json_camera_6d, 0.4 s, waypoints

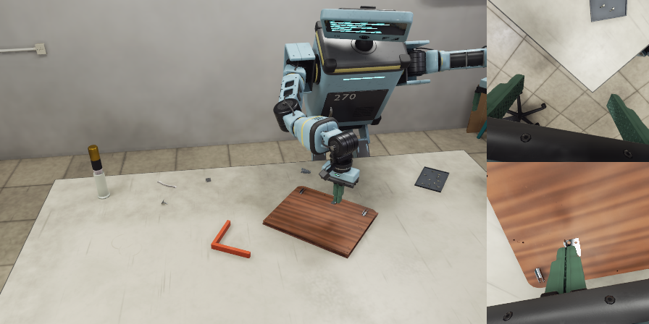R 315 122 1512, 3 85 52, -82 -27 49, 0. L 912 -181 1675, 3 85 52, -58 -41 71, 110. Base. Camera 995, -3 -85 -52
{"right": {"position": [0.315, 0.122, 1.512], "rotation": [-0.565, 0.442, -0.697, -0.825, -0.274, 0.495], "gripper": 0.000}, "left": {"position": [0.912, -0.181, 1.675], "rotation": [-0.817, 0.319, -0.481, -0.576, -0.410, 0.707], "gripper": 0.110}, "base": [0.000, 0.000, 0.000]}

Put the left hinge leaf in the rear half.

{"right": {"position": [0.314, 0.122, 1.513], "rotation": [-0.564, 0.443, -0.697, -0.825, -0.273, 0.495], "gripper": 0.000}, "left": {"position": [0.911, -0.182, 1.675], "rotation": [-0.818, 0.320, -0.478, -0.575, -0.410, 0.708], "gripper": 0.110}, "base": [0.000, -0.027, 0.000]}
